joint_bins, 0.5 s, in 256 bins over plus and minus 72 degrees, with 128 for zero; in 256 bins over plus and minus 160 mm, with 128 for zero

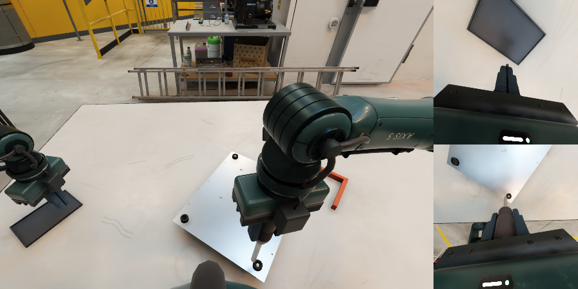R joints 87 33 -75 136 -82 99 93, 269 -87 210, -1 2 -100, 19 -98 -2, 30. L joints 63 71 -74 100 -100 82 106, 430 397 66, 1 0 -100, 98 -20 1, 2. Torso joints 351. Base. Camera 114 -3 528, 76 -3 -65, -3 -100 0

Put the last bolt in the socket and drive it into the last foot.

124 108 131 108 117 112 127 3 132 132 122 142 128 126 80 0 128 128 128 128
